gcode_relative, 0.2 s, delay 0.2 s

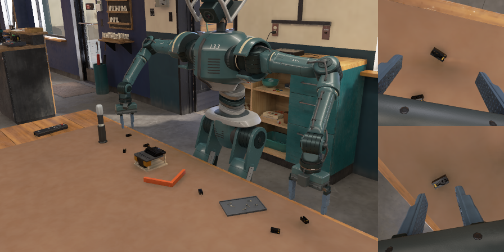R 266 -488 63, 0 0 -100, 95 -30 0, 42. L 249 639 74, 0 0 -100, 0 100 0, 110. Base. Camera 1211 1233 722, -59 -74 -33, -77 63 -3

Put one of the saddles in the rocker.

T1 G91 G1 X-0.4 Y1.2 Z-4.2 A0.0 B0.0 C5.2 S42.4
